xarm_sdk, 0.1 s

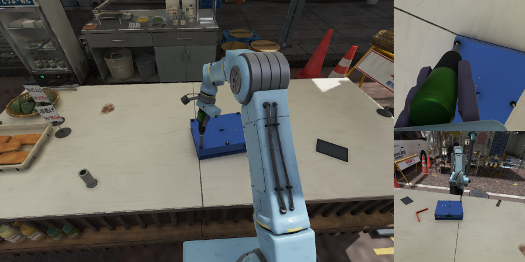R 608 135 259, -20 28 -94, 83 56 -1, 30. Base. Camera 21 180 794, 69 -4 -72, -6 -100 0
arm.set_servo_cartesian([607.6, 135.2, 259.1, -179.3, -20.3, 123.9])
arm.set_gripper_position(359)
base.move(0.0, 0.0, 0.0)

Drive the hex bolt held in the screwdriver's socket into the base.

arm.set_servo_cartesian([607.3, 135.1, 259.7, -179.1, -20.4, 123.9])
arm.set_gripper_position(2)
